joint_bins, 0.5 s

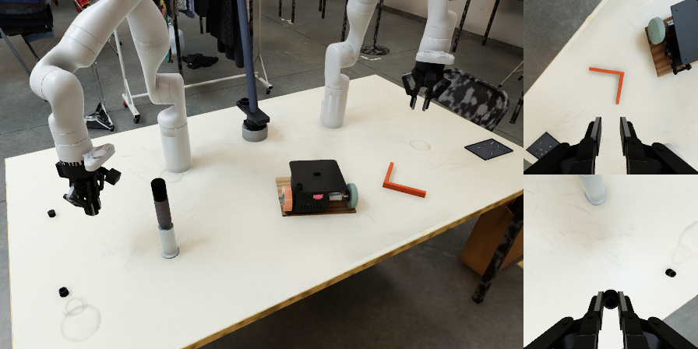R joints -23 26 34 109 -19 50 113, 338 -631 153, 1 -1 -100, 73 -69 1, 18. L joints 3 18 -5 88 1 74 38, 488 283 291, 0 0 -100, -71 -71 0, 24. Camera 1190 -627 787, -71 39 -59, 48 88 1

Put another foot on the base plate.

171 86 122 150 159 138 96 0 128 128 128 128 128 128 128 72
